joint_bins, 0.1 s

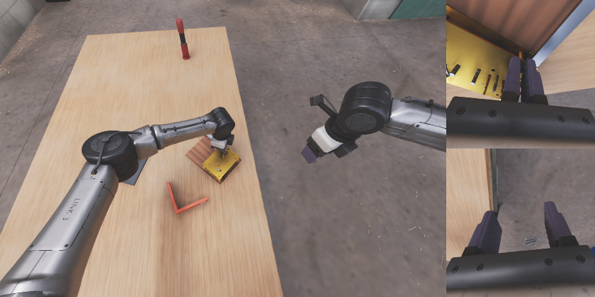R joints 103 55 -103 119 96 -84 -145, 450 -250 282, 0 0 -100, 46 -89 0, 60. L joints 73 11 -97 68 77 -75 -47, 579 22 57, 0 1 -100, 96 -29 0, 6. Torso joints 337. Base. Head 2 62. Camera 224 2 707, 47 2 -88, 3 -100 0

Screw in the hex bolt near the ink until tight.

128 128 128 128 128 128 128 162 131 128 123 128 133 132 83 17 127 128 128 128 128 128
